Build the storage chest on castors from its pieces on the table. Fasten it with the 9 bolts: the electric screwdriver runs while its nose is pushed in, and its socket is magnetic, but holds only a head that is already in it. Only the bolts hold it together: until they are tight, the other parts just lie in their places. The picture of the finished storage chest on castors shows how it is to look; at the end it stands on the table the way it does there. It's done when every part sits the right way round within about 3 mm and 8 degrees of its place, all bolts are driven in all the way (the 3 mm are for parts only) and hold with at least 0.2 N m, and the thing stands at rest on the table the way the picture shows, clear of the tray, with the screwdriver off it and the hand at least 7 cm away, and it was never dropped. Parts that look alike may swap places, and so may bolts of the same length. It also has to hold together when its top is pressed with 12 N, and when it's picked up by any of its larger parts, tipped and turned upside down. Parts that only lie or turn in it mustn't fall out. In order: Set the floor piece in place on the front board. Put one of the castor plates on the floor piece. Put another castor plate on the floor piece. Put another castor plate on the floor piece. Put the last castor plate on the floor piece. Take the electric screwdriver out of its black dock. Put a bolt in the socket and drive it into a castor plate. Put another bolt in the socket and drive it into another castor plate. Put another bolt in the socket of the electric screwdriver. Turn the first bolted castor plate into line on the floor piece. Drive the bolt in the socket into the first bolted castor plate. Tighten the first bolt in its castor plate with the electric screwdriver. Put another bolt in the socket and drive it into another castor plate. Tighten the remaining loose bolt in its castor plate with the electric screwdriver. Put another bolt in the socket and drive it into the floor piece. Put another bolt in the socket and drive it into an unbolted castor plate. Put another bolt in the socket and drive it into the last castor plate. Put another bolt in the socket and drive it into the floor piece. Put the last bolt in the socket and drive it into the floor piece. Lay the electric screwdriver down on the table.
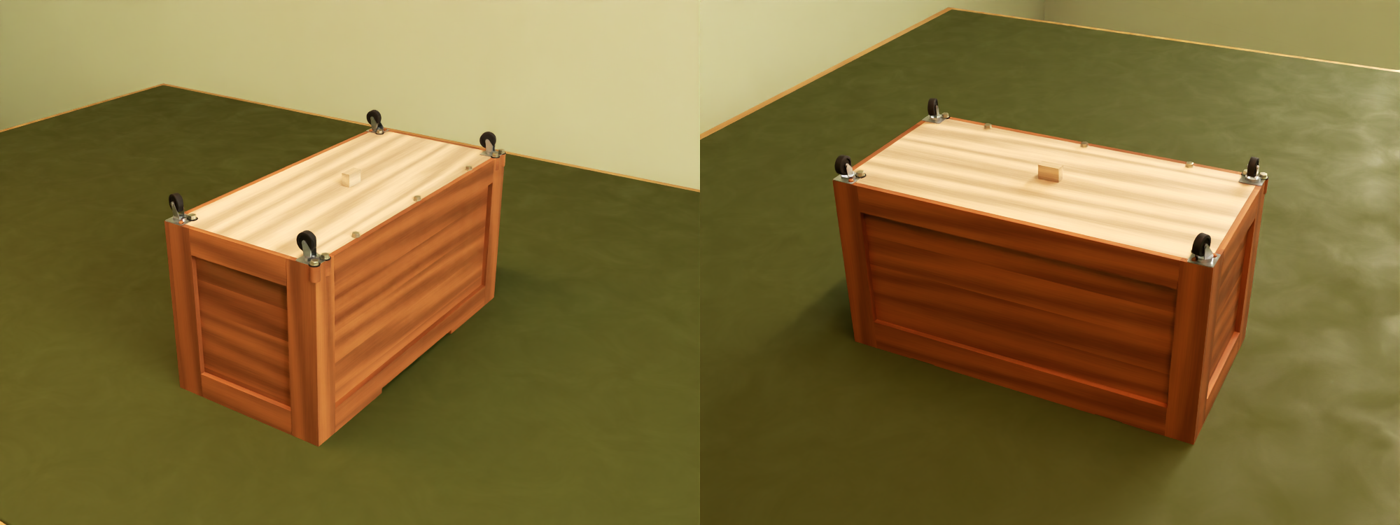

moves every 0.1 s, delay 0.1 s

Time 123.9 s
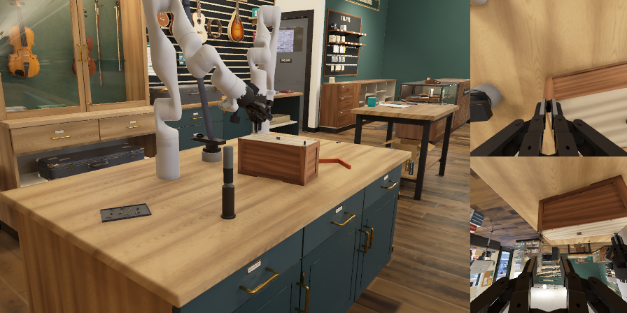C514 R527543581566559547442501581036e433443587 L524568669501600499570499429008e540439728

L500503501
hold
hold
L500503501500500500514
L500503501500500500508
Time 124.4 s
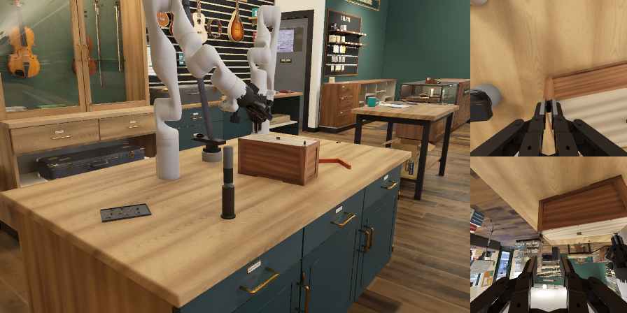C514 R527543581566559547442501581036e433443587 L524568669500600499570499429008e540439728

hold
hold
hold
hold
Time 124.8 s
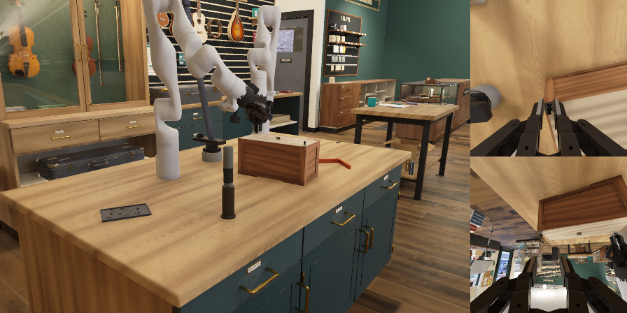C514 R527543581566559547442501581036e433443587 L524568670500600499570499429016e540439728

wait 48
L500498500
L500492499
L502485500500499500504
L510479504500497500500
L521480511501494500500
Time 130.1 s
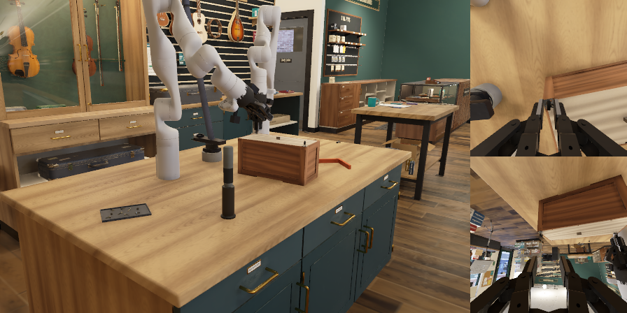C514 R527543581566559547442501581036e433443587 L525564670500600499571499429018e540438732

L534489516501489500500
L544501520501486500500
L549508522500485500500
L549508522500485500500
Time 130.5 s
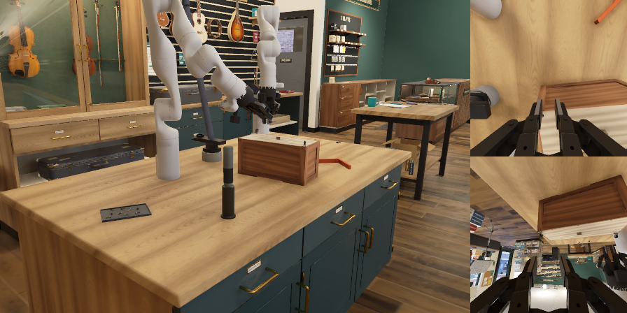C514 R527543581566559547442501581036e433443587 L540561677500600500581499442020e540437741

L549506522500484500504
L548504521500484500503
L548505523500485500500
L547506523500485499500
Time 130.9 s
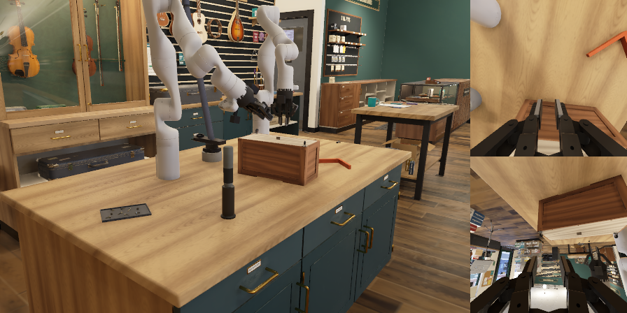C514 R527543581566559547442501581036e433443587 L560563685500600499592500462024e540437744

L545507522500485499500
L542509523501484499500
L541511527501483500500
L541511531500483500503
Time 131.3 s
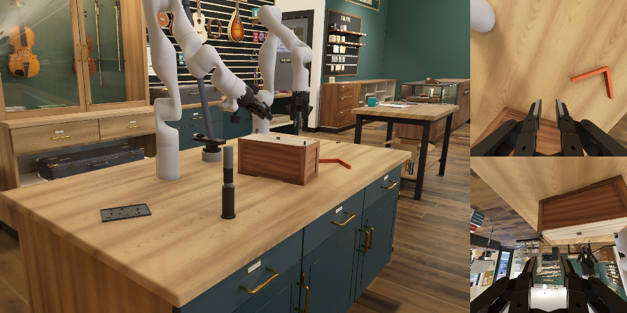C514 R527543581566559547442501581036e433443587 L579567695500600500599500484023e544437742

L539510537500483499500
L537508541500483499504
L534508543501482499500
L531509544501482499500e511502496
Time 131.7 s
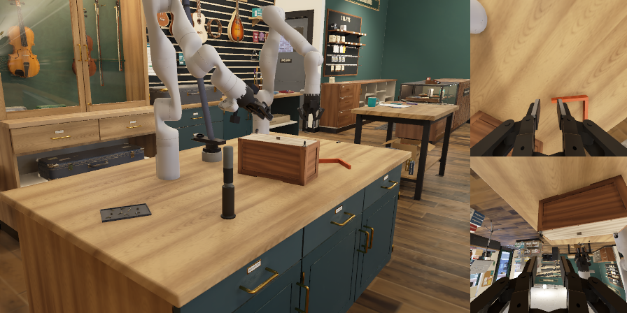C514 R527542581566559547442501581036e433443587 L595571710500600500600500509027e548438741

L525508546500482500500
L520507548500482500500
L517508549500483499500
L514508551501483499504
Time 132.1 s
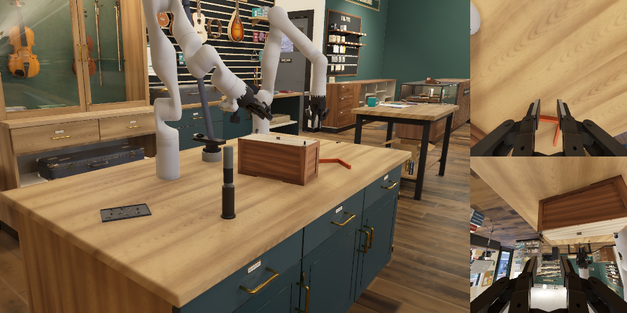C514 R527542581566559547442501581036e433443587 L605574729500600500594500534027e553438741

L509508553501483500500
L505507554500484500500
L501506555500485500496
L500505554501485499500
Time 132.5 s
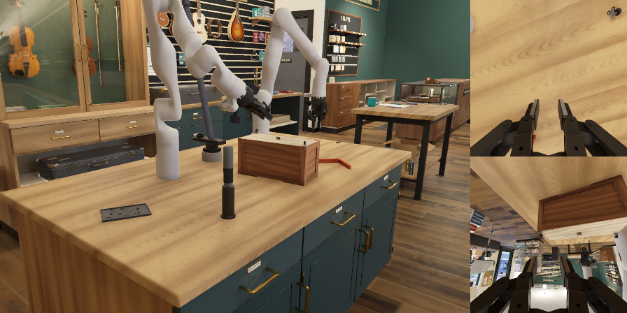C514 R527543581566559547442501581036e433443587 L608577752500600500583500556031e559439745

L500507553501485500500
L500507553500485500500
L500506553500485500500
L499505553501485500500
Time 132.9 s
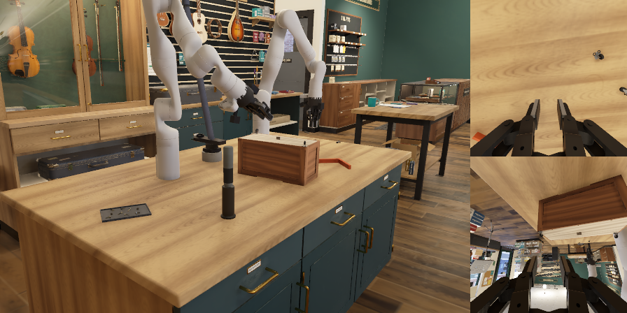C514 R527543581566559547442501581036e433443587 L608580774500600500569500573028e566441750

L498506553501484500500
L498508553501485499500
L498512549500486500500
L498517540500489500500e527514520
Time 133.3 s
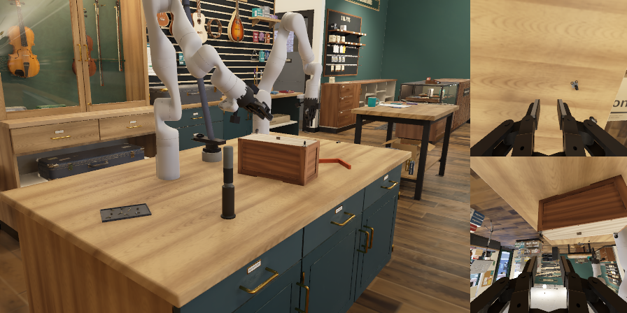C514 R527543581566559547442501581036e433443587 L608583795500600500551500586028e576445759

L498523524500493500500
L499526511
L499520502501499499500
L499512499
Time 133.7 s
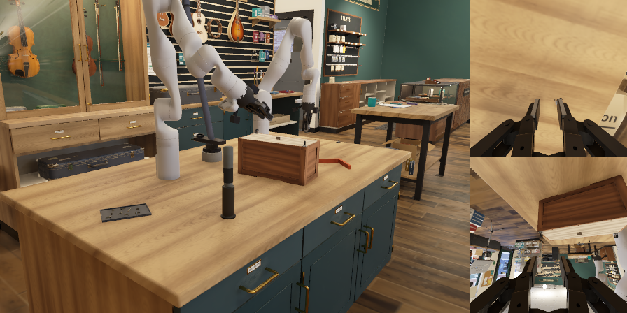C514 R527543581566559547442501581036e433443587 L607593805500600500544501590028e585450765

L499505499
L500502499500500500500
hold
hold
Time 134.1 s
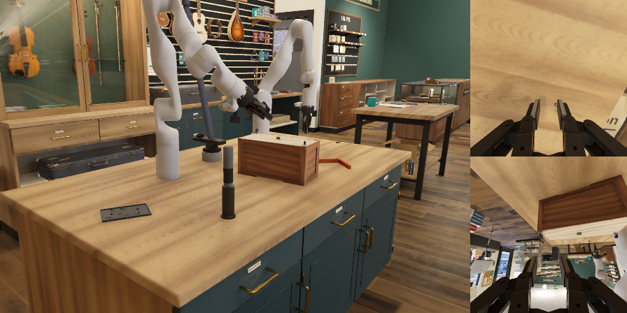C514 R527543581566559547442501581036e433443587 L607595804500600500543500590028e586451766

hold
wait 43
L500500500500498500500
L501500500500494500500
L502501500500490500500
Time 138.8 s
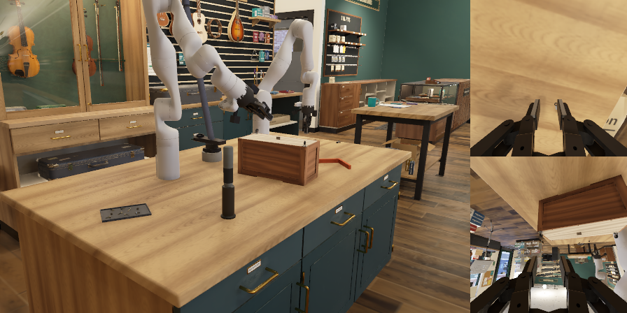C514 R527543581566559547442501581036e433443587 L607595804500600500540500592028e586451765

L502501500500486500500
L502500500500483500500
L503500500500482500500
L504501500500481500500
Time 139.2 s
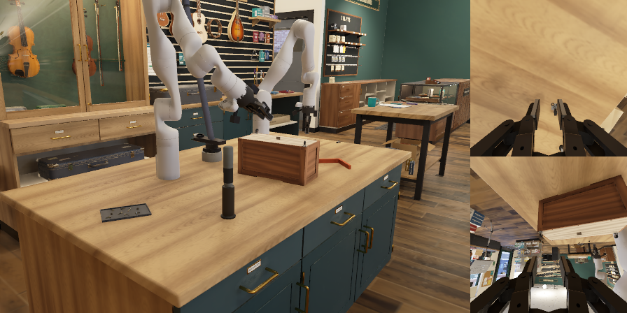C514 R527543581566559547442501581036e433443587 L608595804500600500518500598028e588452763

L504501501500481500503
L504500501500481500503
L502500501500481500503
L502500500500480500495
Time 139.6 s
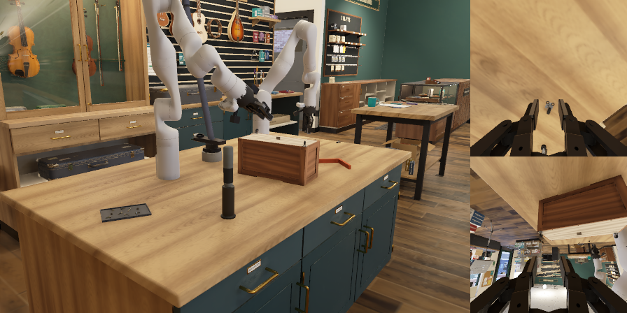C514 R527542581566559547442501581036e433443587 L610595804500600500489500599031e591453761

L502500500500480500500
L503500500500481500500
L503501499500481500500e510506490
L503501500500481500500
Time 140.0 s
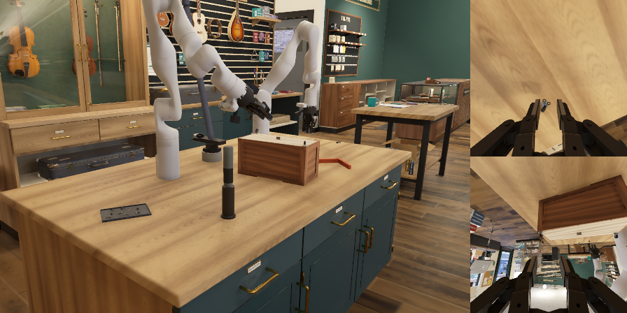C514 R527542581566559547442501581036e433443587 L612595804500600500461500592027e594455758

L503501500500481500500
L503500501500481500500
L502501500500481500503
L502500501500481500500
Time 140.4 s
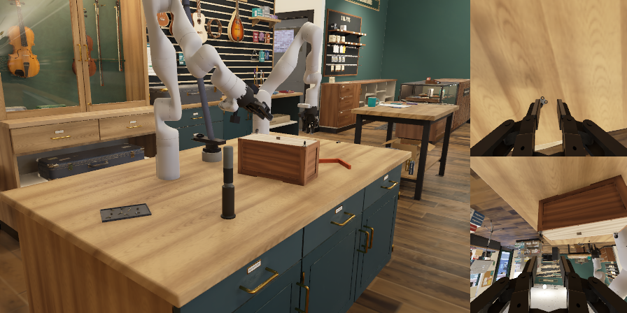C514 R527542581566559547442501581036e433443587 L613596804500600500437500578027e598457755

L503500499500481500500
L504500500500481500496
L503501501500480501500
L504501500500480500500
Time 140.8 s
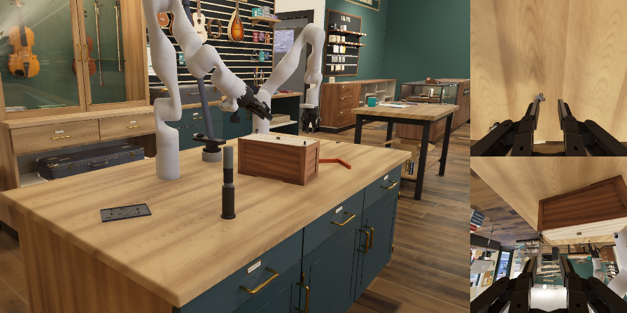C514 R527542581566559547442501581036e433443587 L615596804500600500418500557026e601460752

L503501500500481500500
L503501500500481500500
L504501500500481500500
L504500500500481500500e510509490
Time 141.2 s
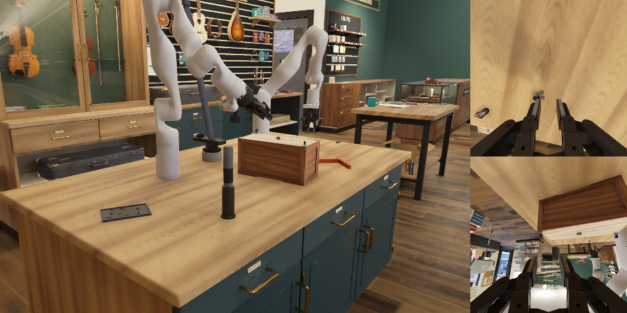C514 R527543581566559547442501581036e433443587 L617596804500600500405500531025e604462749

L504500501500481500503
L503501500500481500500
L503501500500481500500
L503501499500481500500
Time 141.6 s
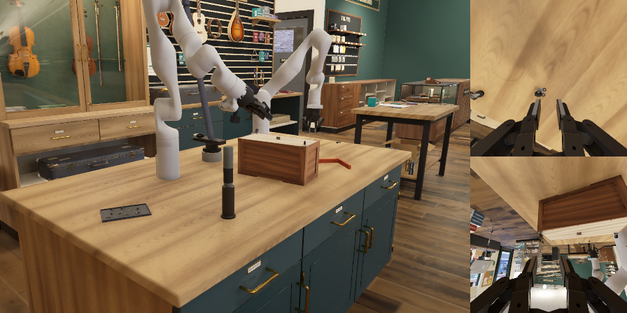C514 R527543581566559547442501581036e433443587 L618596805499600500400499503028e608466746

L504500500500481500495
L503500501500480500500
L503500500500480500500
L503500500500481500500
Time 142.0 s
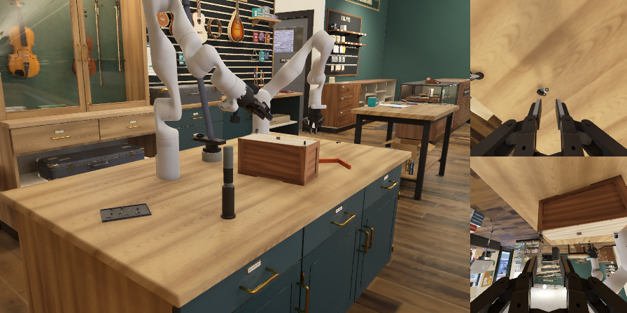C514 R527542581566559547442501581036e433443587 L620596805499600500403500474023e610469743

L503500499500481500500
L503501500500481500500
L504501500500481500500
L503500500499481500500e509512494
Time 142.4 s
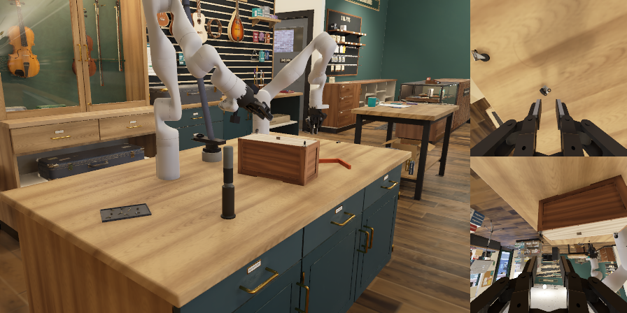C514 R527543581566559547442501581036e433443587 L621596805499600500414500448023e613472740

L503500500499481500503
L503501501500481500500
L503502500500481500500
L503501500500480500495
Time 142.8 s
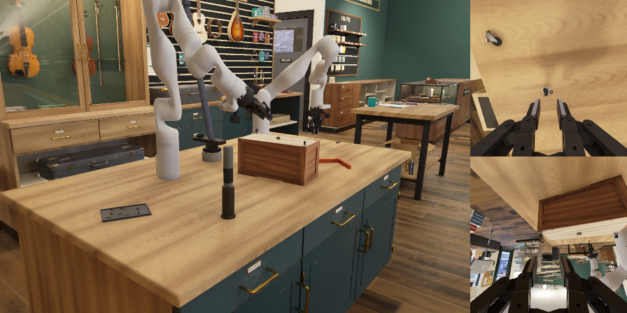C514 R527543581566559547442501581036e433443587 L622597806499600500432499427026e616477738

L503500500500480500500
L503501500500481500500
L503502501500481500500
L502505501500483500500
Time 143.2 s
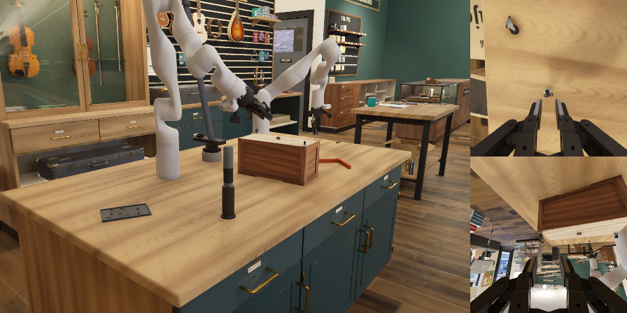C514 R527543581566559547442501581036e433443587 L623597806499600500456500410022e619480736

L502509500500485500500
L501512500500490500500
L501513500
L500509500
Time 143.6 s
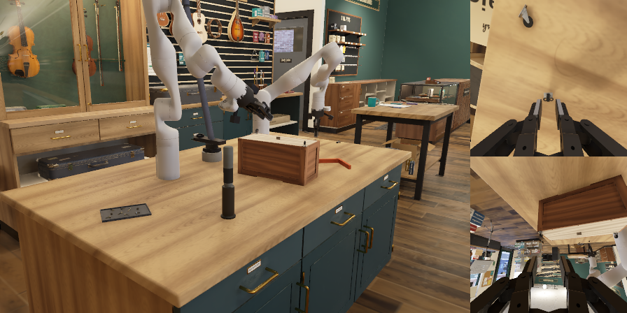C514 R527543581566559547442501581036e433443587 L624601806499600500470500405022e622484736

L500504500
hold
L500500500
hold
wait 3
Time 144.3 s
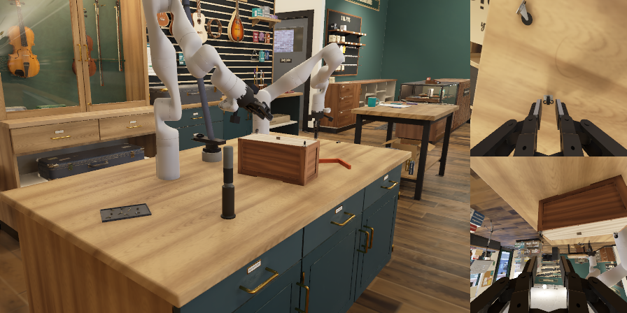C514 R527543581566559547442501581036e433443587 L624602806499600500470500405022e622485736

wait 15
L500503500
L500507500499499500500
L500509501
L500508501
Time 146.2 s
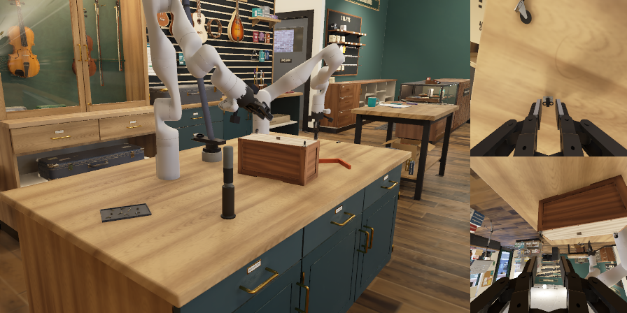C514 R527543581566559547442501581036e433443587 L624605807499600499471499404022e623486738

L500507500e504507499
L500506500
hold
hold
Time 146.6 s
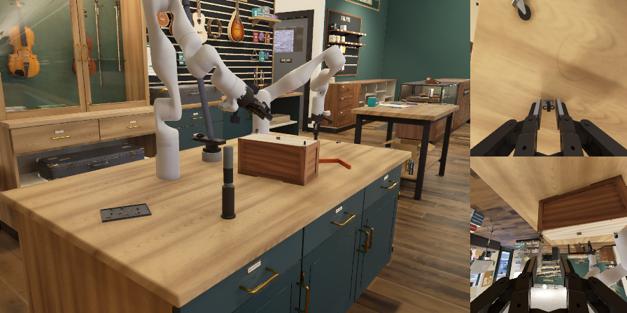C514 R527543581566559547442501581036e433443587 L624607806499600499470499404022e625489738

hold
L500500500500500500478
hold
hold
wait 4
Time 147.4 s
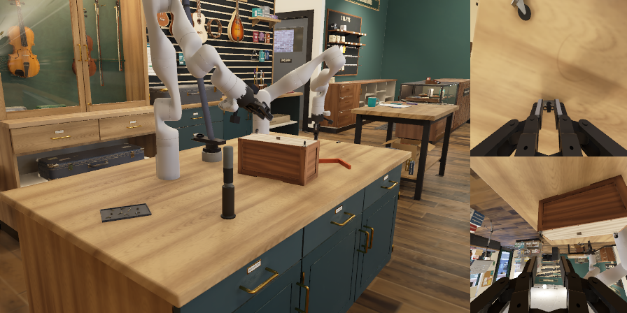C514 R527543581566559547442501581036e433443587 L624607807499600499470499404008e625488738

hold
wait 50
L500499500
L500494500
L500486501
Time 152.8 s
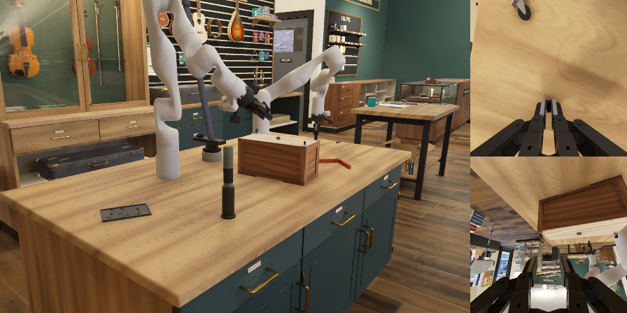C514 R527543581566559547442501581036e433443587 L624607807499600499470499404008e624488738

L501473501500502500500
L501461501500506500500
L501454500500512500500
L499455499500516501500e477472493
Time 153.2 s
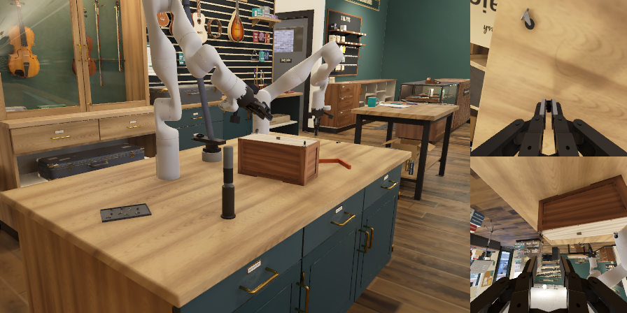C514 R527543581566559547442501581036e433443587 L624594807500600499465499406008e617478735

L500457499500519501500
L500460498500520501500
L500463497500520500500
L500466495500520500500e478480496
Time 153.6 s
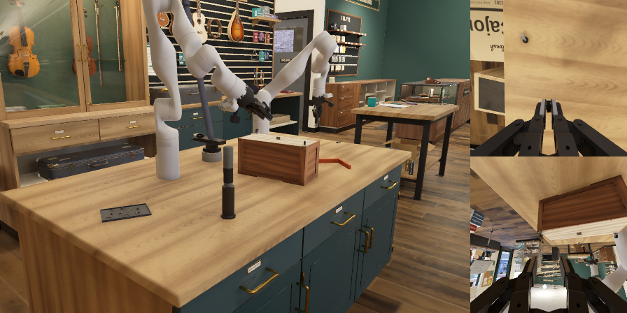C514 R527543581566559547442501581036e433443587 L624576806499600500441499419008e607467733

L500470491500519500500
L501475485500520501500
L501480481500520501500
L501483478500520501500
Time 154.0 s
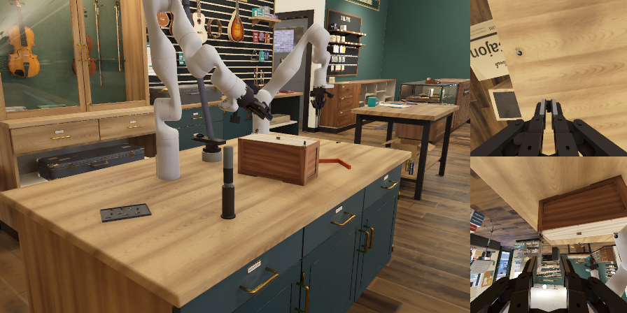C514 R527543581566559547442501581036e433443587 L625564801499600500420500439008e597459730

L501485475500519500500
L501488472500519500500
L500490471499519500500
L499492470499520501500
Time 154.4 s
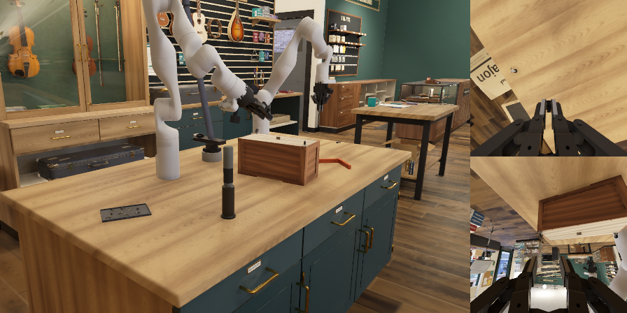C514 R527543581566559547442501581036e433443587 L625558790500600500407500464008e585453725

L498493468500520500500
L498495464500520500500
L498496464500519500500e471491487
L498496463500519500500
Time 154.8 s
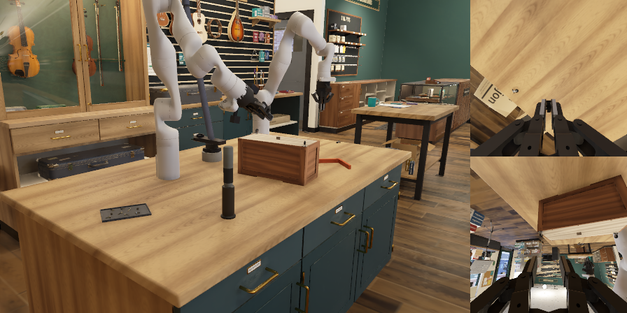C514 R527543581566559547442501581036e433443587 L624556776500600500400500493008e572448720

L499495464500519500500
L500496464500519501500
L501498463500520501500
L501500461500520500500
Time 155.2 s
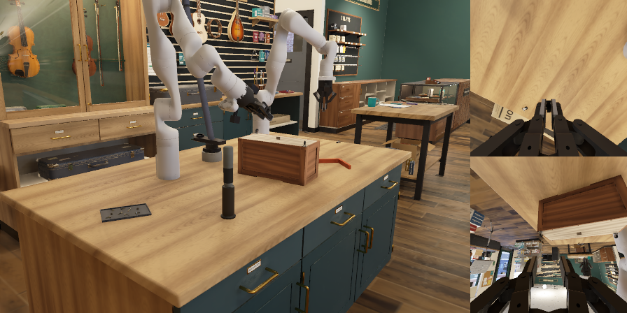C514 R527543581566559547442501581036e433443587 L623554760499600501402499520008e562445718

L501500460500519500500
L500499459500519500500
L500500460499520500500
L500502461499520500500e488499496
